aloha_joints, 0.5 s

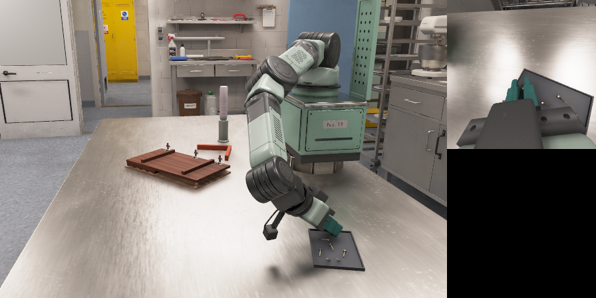R joints -46 96 49 41 -18 89 -130, 146 474 25, -73 -25 -64, -32 95 0, 13. Camera 513 1210 443, -16 -94 -29, -99 16 0
[-0.804, 1.677, 0.850, 0.711, -0.306, 1.556, -2.274, 0.14]

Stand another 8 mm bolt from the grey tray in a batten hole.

[-0.810, 1.687, 0.848, 0.698, -0.307, 1.557, -2.279, 0.14]
